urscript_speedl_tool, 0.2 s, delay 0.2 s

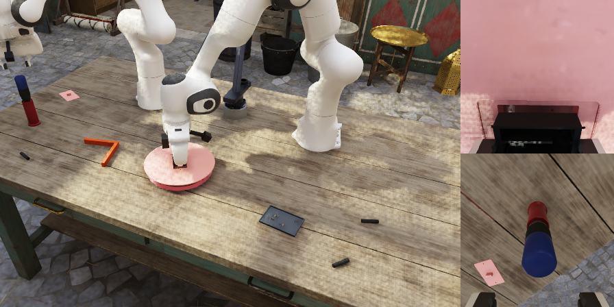R -765 592 1337, -1 100 0, -93 -1 -38, 62. L -156 778 1049, -1 100 1, 18 1 -98, 58. Camera 1603, 1 59 81, 100 -2 0

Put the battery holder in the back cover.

speedl(in_tool([0.000, 0.000, 0.000, 0.00, 0.00, 0.00]), a=5) # right
rq_move(57) # right
speedl(in_tool([0.000, 0.001, 0.025, 0.00, 0.00, 0.00]), a=5) # left
rq_move(102) # left
